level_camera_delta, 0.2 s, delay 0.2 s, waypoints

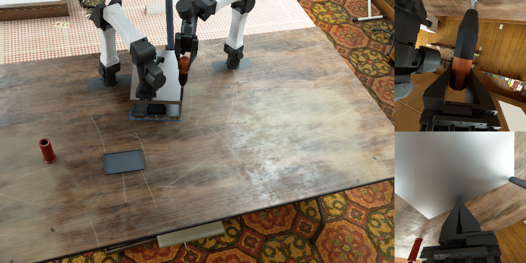R -68 1179 1126, 13 99 -4, 97 -13 -21, 0. L 42 1005 1110, -8 34 -94, 100 0 -9, 34. Camera 2071, 7 78 63, 100 -9 0

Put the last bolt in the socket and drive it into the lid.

R500500500500500500500 L500500500500501500490
